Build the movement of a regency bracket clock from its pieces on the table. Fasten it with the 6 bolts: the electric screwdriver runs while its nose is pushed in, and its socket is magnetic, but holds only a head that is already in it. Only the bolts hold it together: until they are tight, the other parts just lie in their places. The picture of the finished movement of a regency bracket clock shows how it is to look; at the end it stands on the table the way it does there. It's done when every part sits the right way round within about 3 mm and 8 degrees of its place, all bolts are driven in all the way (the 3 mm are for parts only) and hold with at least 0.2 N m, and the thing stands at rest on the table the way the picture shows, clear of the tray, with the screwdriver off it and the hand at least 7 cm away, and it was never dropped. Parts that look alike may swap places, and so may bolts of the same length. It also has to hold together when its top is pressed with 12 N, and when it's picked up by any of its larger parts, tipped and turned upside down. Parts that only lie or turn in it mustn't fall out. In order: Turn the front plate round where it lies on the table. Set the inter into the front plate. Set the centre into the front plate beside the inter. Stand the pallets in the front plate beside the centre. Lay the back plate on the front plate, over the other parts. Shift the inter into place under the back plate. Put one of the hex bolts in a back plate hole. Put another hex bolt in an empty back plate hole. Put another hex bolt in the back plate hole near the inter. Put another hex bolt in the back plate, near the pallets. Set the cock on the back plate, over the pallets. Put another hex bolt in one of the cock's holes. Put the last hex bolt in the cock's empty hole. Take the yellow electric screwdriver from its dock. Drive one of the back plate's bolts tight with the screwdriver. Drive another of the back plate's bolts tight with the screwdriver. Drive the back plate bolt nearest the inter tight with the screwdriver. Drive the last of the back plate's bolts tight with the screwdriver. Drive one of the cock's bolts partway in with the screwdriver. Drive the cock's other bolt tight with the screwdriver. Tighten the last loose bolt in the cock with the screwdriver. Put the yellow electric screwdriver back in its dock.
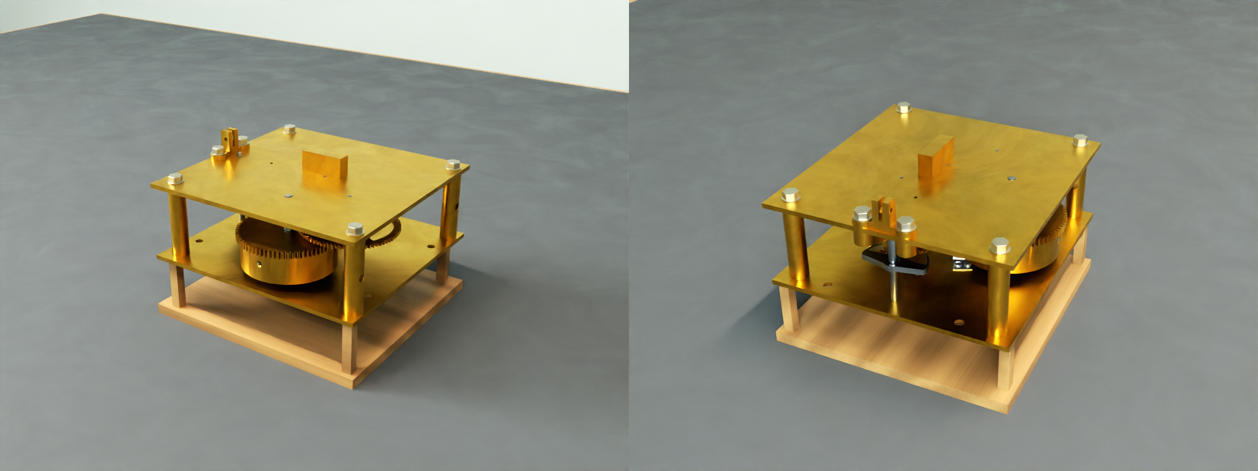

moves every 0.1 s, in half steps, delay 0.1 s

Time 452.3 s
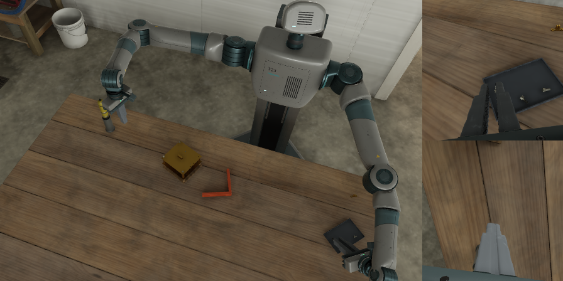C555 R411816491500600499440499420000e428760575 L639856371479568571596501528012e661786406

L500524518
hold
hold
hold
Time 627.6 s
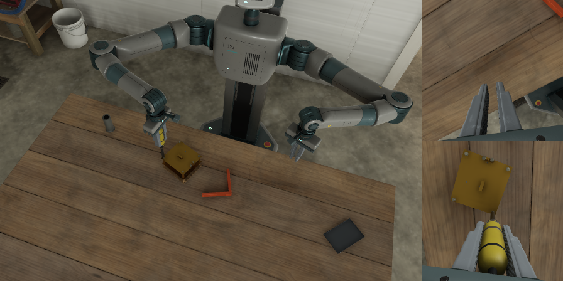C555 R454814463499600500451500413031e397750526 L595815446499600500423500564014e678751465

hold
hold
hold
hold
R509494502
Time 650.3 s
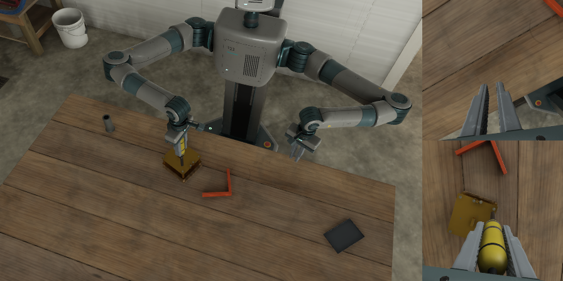C555 R477804445500600500452500412031e416743504 L595815446499600500423500564014e678753465

hold
hold
R498496502
hold
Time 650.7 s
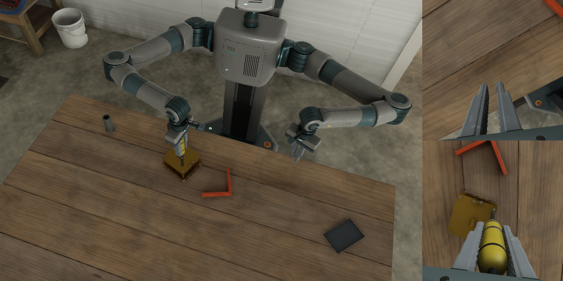C555 R477804445500600500452500412031e416743504 L595815446499600500423499564014e678753465

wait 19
R498502502
R500516502
R500530500
R500542498
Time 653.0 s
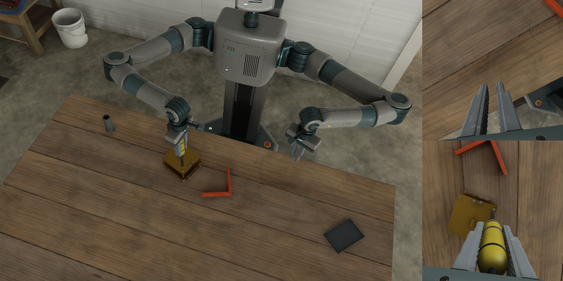C555 R477804445500600500452500412031e416744504 L595815446499600500423500564014e678753465

R499544496
R498542498e501520496
R498532500
R498520500
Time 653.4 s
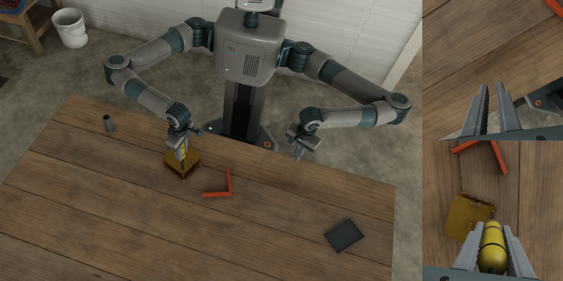C555 R477812444500600501452500412031e416747503 L595815446499600500423499564014e678753465

R496510503
R496508503
R498508502 L498498502
R498508502
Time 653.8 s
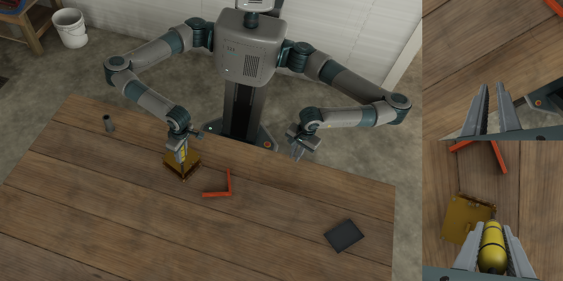C555 R477815444500600500452500412031e416749503 L595815446499600500423499564014e678753465

R498510502
R498512500
R498514500
R498514500
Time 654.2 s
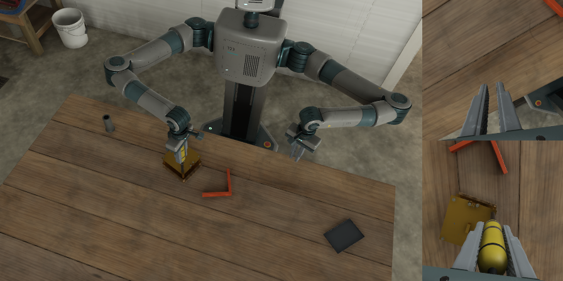C555 R477816444500600500452500412031e416749503 L595815446499600500423500564014e678753465

R498514500
R498514500
R494516499
hold
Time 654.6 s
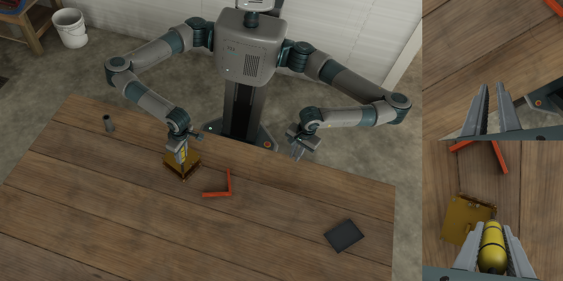C555 R477816444500600501452501412031e416750503 L595815446499600500423500564014e678753465

R494510499
R498510500
hold
R498510502
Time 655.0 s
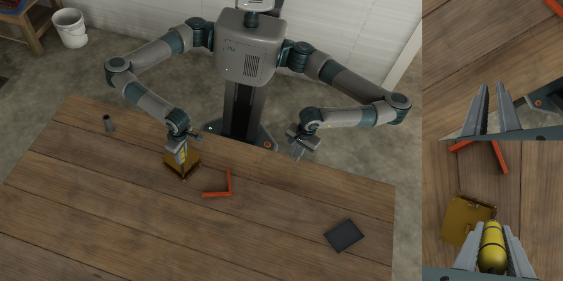C555 R477817444501600501452502412031e416750503 L595815446499600500423500564014e678753464

R496510503
hold
hold
R496510501
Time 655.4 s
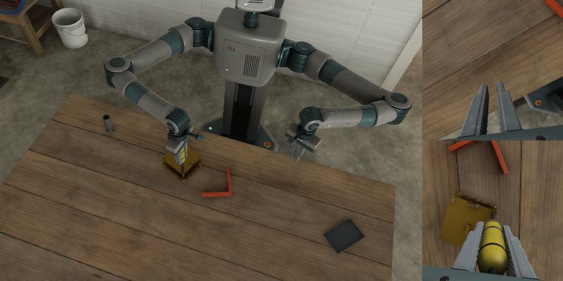C555 R477817444500600501452501412031e416750503 L595815446499600500423499564014e678753464

hold
R498510500
hold
hold
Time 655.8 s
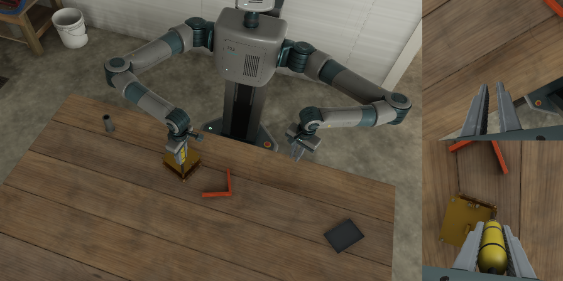C555 R477817444500600501452501412031e416750503 L595815446499600500423500564014e678753464

R496510501
R496512501
hold
hold
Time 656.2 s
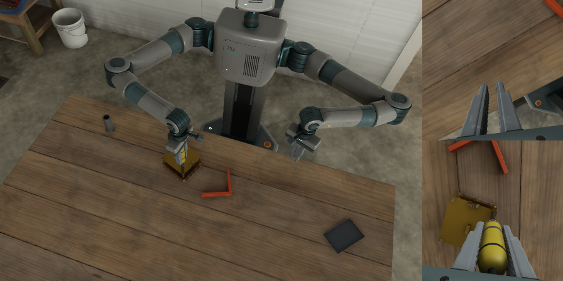C555 R477818444500600501452501412031e416751503 L595815446499600500423500564014e678753464

hold
hold
hold
R496510501
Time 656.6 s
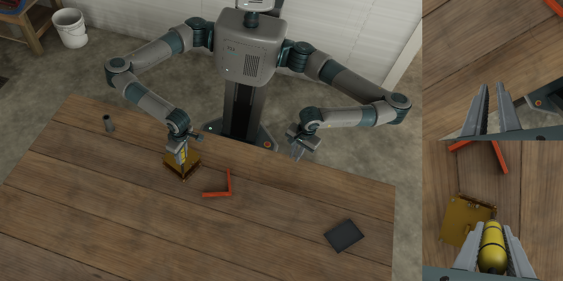C555 R477818444500600501452501412031e416751503 L595815446499600500423500564014e678753464

hold
hold
hold
hold
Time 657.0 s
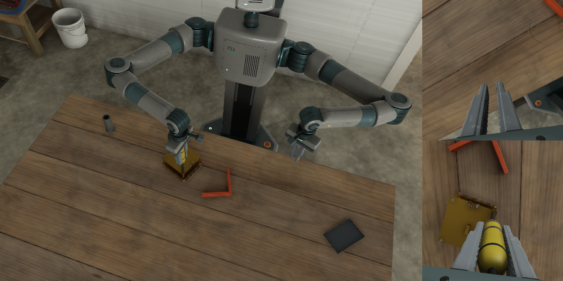C555 R477818444500600501453501412031e416751503 L595815446499600500423500564014e678753464

hold
hold
hold
hold
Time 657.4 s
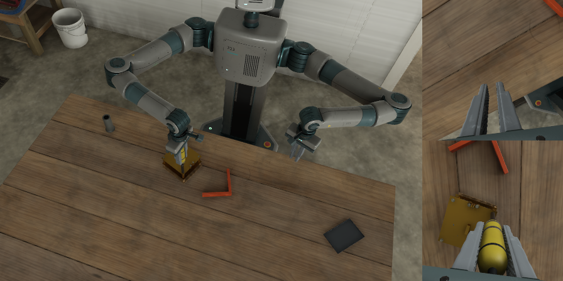C555 R477818444500600501452501412031e416751503 L595815446499600500423500564014e678753464

R496504501
R496494499
R496482499
R498474500
R498474500
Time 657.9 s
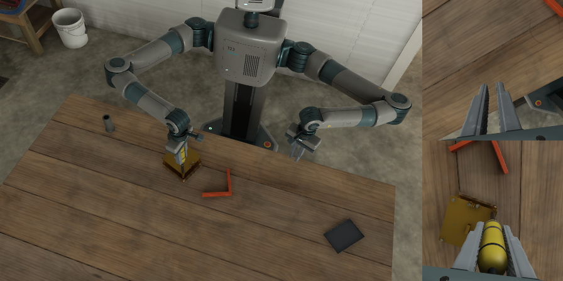C555 R477817444501600502452502412031e416750503 L595815446499600500423499564014e678753464

hold
hold
hold
hold
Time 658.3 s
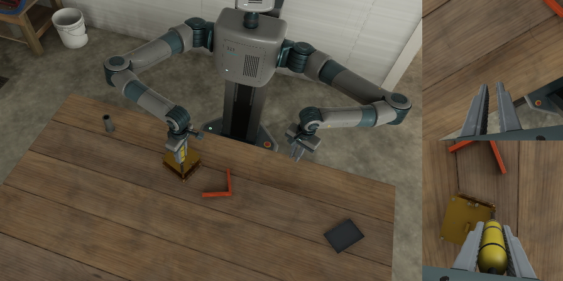C555 R477814444500600500452500412031e416748503 L595815446499600500423500564014e678753465

hold
hold
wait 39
R501494506
R509488515
